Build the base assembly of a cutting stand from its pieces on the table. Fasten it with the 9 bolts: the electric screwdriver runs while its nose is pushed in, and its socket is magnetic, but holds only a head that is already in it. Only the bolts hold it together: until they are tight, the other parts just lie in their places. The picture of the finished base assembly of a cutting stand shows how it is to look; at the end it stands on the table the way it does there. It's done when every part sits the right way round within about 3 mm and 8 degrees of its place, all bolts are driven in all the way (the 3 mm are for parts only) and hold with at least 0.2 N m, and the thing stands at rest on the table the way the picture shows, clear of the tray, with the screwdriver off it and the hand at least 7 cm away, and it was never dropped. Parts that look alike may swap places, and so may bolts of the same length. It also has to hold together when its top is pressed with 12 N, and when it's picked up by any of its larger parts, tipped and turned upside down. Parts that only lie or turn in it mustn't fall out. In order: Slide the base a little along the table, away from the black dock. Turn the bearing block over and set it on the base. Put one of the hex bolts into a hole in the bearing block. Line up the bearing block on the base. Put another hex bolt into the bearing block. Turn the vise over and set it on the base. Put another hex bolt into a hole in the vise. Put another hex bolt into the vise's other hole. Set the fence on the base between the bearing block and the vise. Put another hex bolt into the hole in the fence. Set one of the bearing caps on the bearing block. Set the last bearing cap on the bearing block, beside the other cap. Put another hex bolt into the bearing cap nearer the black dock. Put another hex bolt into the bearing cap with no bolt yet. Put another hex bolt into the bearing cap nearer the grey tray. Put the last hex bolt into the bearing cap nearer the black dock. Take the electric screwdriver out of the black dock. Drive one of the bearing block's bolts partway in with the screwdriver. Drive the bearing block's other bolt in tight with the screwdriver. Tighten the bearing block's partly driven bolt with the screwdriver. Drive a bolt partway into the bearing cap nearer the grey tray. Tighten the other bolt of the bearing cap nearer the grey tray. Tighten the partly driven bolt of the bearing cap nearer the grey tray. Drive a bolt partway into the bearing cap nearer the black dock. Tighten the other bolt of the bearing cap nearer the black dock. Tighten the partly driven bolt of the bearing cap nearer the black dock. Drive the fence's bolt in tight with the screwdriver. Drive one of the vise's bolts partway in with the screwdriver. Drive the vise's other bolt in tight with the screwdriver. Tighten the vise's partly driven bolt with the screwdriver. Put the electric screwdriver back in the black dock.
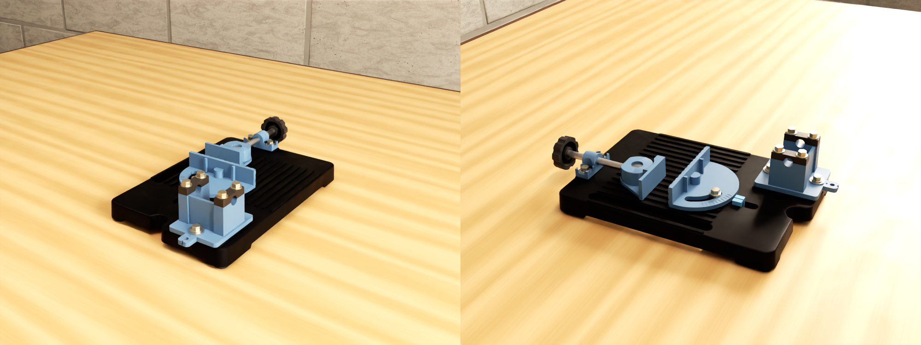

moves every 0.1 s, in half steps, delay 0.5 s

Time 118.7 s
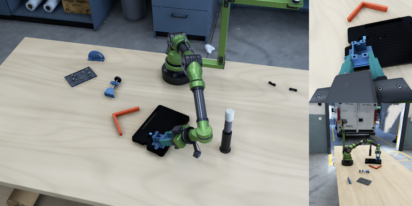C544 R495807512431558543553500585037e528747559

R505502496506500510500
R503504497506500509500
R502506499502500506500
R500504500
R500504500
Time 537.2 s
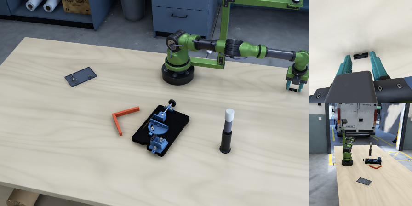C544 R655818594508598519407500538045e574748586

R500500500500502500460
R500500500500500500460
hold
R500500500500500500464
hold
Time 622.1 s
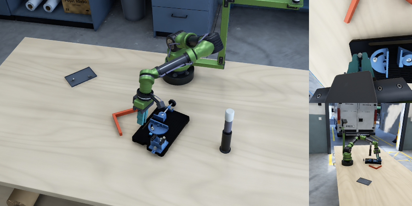C544 R472799529482597486546521586011e549730573

R514514486
R504516494
R501512497
R500504500500500500500
hold
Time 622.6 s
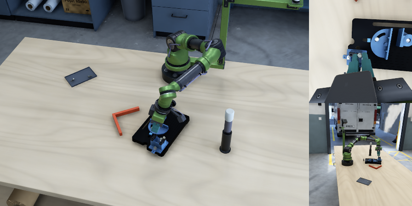C544 R486797516474596507530501595011e552737571

hold
hold
hold
hold
hold
hold
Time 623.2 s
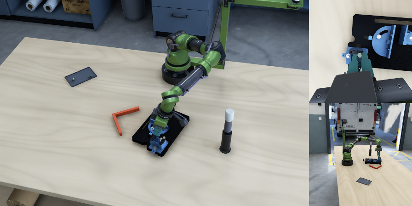C544 R487800515474596508529500596011e551739570

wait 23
R500502500
R500504500503500501500
R500504500
R500504500
R500504500498500501500
R500502500496498501500
R500500500499500503500
R498500501503502503500
R498502501504502500500
R501500502503502497500
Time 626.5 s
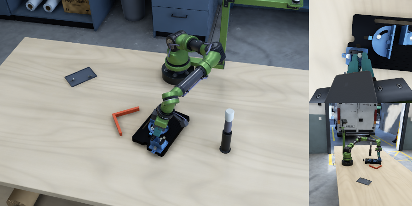C544 R487801515473596509529499596011e552740570

R503500501500500494500e495500498
R502500499496498495500
R499500498496498500500
R499498498497498503500
R500500500500500504500
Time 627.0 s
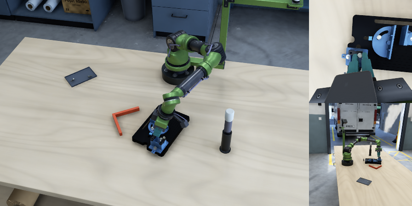C544 R487801515472595510530499596011e552740570

R500504500503502501500
hold
R498502501
R500504500
R500508500
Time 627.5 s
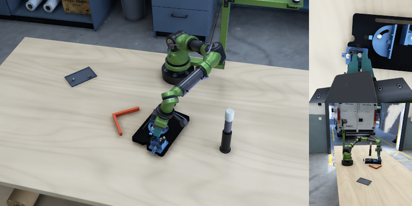C544 R487801515473596507528501596011e552741570

R500510500
R500508500
hold
R501502502
hold
